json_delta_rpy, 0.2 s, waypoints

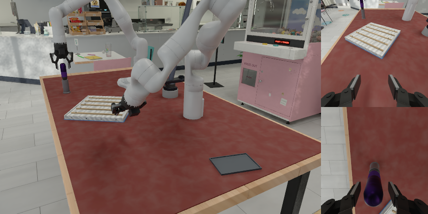R 570 -368 176, 1 -2 -100, -100 1 -1, 60. L 434 380 119, 0 -77 -64, -100 0 0, 60. Camera 730 1251 489, -44 -82 -36, -88 47 0

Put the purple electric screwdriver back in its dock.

{"right": {"position": {"x": -1.4, "y": 2.1, "z": 33.9}}}
